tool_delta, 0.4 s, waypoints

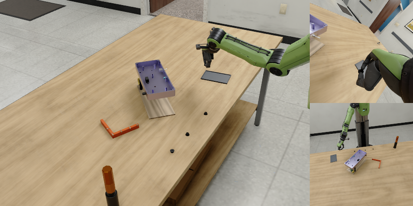R 226 783 1404, 2 100 2, -8 -1 100, 5, tips 18 32 107, 18 59 108, 7 44 67, -10 42 59. Base. Camera 937, -2 58 81, 100 4 0

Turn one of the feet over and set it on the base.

R501508486500501503496t501503498i501496499m500500500r500500500 B500500500
